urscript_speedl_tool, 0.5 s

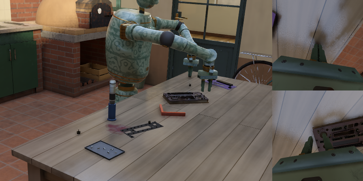R 458 610 1988, 0 100 0, -97 0 -23, 34. L 450 664 2552, 0 100 0, -90 0 43, 2. Base. Camera 692, 1 30 95, 100 -5 0

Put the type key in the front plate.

speedl(in_tool([0.000, 0.000, 0.000, 0.00, 0.00, 0.00]), a=5) # right
rq_move(177) # right
speedl(in_tool([0.001, -0.002, -0.076, 0.00, 0.00, 0.00]), a=5) # left
rq_move(246) # left
set_base([0.000, 0.000, 0.000])
